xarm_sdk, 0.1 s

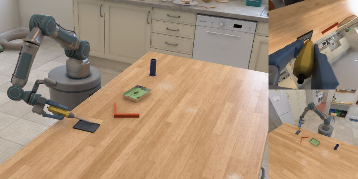R 286 -500 71, 86 38 -34, -4 71 70, 30. Base. Camera 1199 -1686 914, -37 82 -44, 90 43 3
arm.set_servo_cartesian([286.1, -499.9, 71.2, 115.7, 38.9, 130.6])
arm.set_gripper_position(286)
base.move(0.0, 0.0, 0.0)

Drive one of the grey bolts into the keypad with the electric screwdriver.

arm.set_servo_cartesian([287.9, -499.2, 68.7, 115.6, 38.9, 130.6])
arm.set_gripper_position(194)
